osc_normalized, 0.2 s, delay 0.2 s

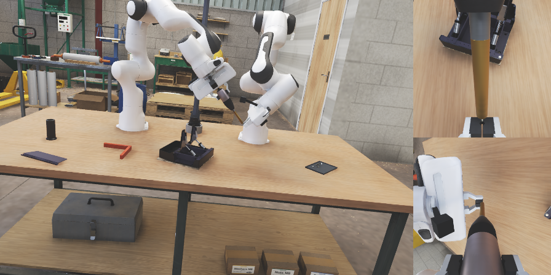R 449 120 318, 1 66 -75, -1 -75 -66, 37. L 450 243 194, -2 -64 -77, -100 2 0, 2. Camera 1781 46 527, -95 2 -30, -1 99 10

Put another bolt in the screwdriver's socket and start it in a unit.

[0.000, 0.009, -0.006, 0.000, 0.000, 0.000, 0.32, 0.000, 0.000, 0.000, 0.000, 0.000, 0.000, 1.00]
